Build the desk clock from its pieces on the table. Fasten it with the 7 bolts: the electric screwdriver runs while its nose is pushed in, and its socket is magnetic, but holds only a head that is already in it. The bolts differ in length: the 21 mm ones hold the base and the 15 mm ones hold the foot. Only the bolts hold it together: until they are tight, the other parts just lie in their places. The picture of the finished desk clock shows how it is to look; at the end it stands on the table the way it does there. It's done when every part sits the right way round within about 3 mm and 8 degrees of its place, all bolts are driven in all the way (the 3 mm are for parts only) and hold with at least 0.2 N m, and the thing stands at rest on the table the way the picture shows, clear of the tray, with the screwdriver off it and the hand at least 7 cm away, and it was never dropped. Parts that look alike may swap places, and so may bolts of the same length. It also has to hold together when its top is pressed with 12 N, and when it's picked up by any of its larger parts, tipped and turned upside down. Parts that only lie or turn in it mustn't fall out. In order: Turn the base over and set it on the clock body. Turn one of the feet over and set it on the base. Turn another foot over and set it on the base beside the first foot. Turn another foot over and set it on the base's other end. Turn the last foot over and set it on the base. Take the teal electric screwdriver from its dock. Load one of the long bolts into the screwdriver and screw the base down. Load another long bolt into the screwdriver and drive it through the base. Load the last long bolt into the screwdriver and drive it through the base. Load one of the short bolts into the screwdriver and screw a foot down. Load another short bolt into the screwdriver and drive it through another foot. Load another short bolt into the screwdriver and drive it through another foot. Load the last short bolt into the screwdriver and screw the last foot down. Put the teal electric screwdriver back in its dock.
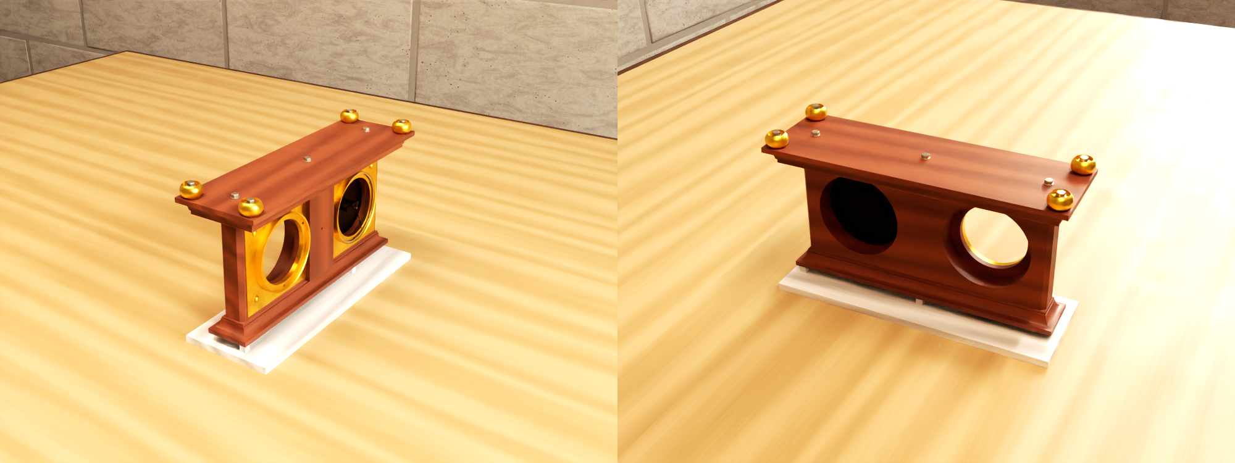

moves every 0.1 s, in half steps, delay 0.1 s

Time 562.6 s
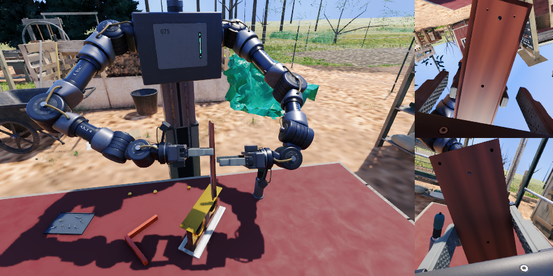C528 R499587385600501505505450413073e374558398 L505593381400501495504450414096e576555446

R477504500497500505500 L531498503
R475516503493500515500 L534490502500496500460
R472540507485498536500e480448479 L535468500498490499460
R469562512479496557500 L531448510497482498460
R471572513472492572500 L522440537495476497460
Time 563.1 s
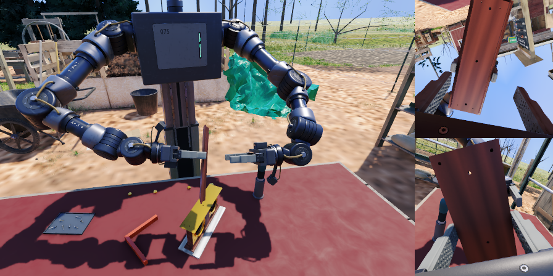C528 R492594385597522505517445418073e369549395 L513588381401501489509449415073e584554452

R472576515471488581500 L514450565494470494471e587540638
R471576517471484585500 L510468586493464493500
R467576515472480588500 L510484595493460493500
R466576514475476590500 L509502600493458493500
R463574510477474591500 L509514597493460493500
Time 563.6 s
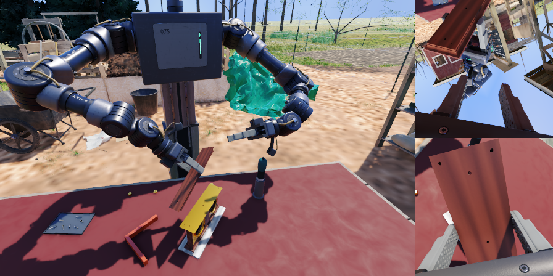C528 R484612389559580504563456436073e387530383 L515581401409506460529443423044e601563488

R461574509482472590500 L508540587493460493500
R463572507486474583500 L509564569494462494500
R471560506491480565500 L507588537494466494500
R481546505494486544500 L504596512495470492500
R489528503499494521500 L499582497497478493500
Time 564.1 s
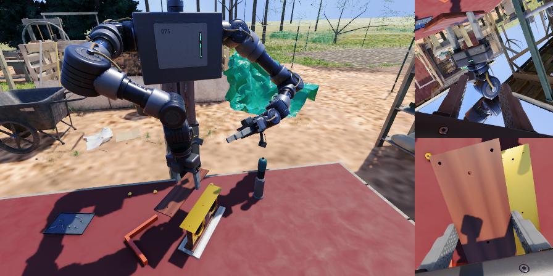C528 R477627390506600500588495454073e420524381 L518595414423508436546438437044e601568511

R496516502500498507500 L499560497498486496500
L498534499
L500518500
hold
hold
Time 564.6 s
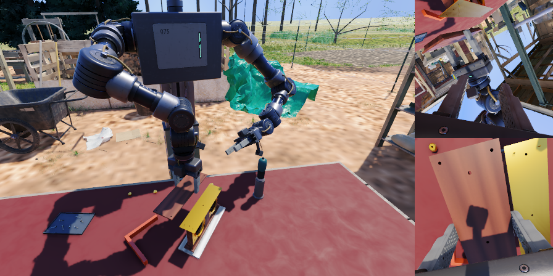C528 R476630391500600500589500455073e427525383 L518606414429509430549435442044e595575515

hold
hold
hold
hold
hold
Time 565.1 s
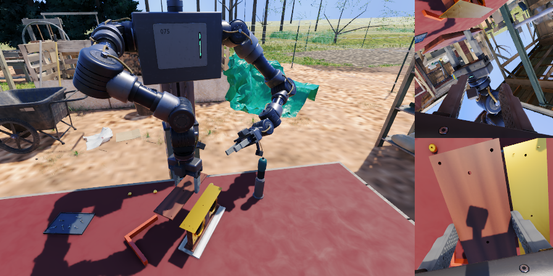C528 R476630391500600500589500455073e427525383 L518606414429509430549436442044e595575515

hold
hold
L499500502
hold
hold
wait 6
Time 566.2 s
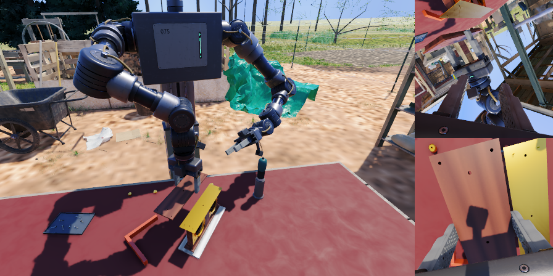C528 R476630391500600500589500455073e427525383 L518606414429509430549436442044e595575515

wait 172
R507500497
R516500493
R530500486
R539500482500498500500
R546502479
R548504480
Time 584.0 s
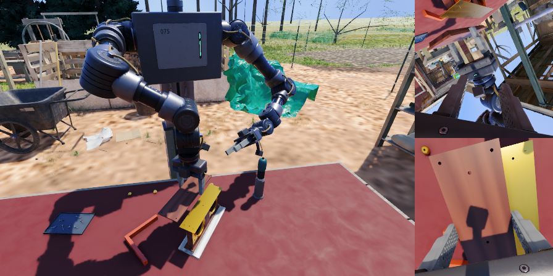C528 R482630388500600500590500456073e434526385 L518606414429509430549436442044e595575515

R548506480
R545506481
R534510486500498500500
R524512491
R512510496
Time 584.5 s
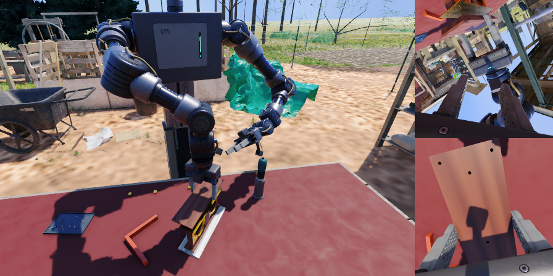C528 R493632383500600500590501457073e444528390 L518606414429509430549436442044e595575515

R504506498
R498502499
hold
hold
hold
